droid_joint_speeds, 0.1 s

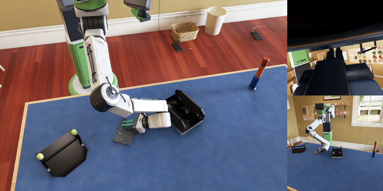R joints 20 75 -130 100 103 -105 37, 607 0 781, -57 -68 -46, 76 -65 0, 9. Torso joints 440. Base. Camera 1274 -228 1819, -59 30 -75, 45 89 0

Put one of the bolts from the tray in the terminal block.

[0.00, 0.00, 0.00, 0.00, 0.00, 0.00, 0.00, 1.00, 0.000, 0.000, 0.000, 0.00]
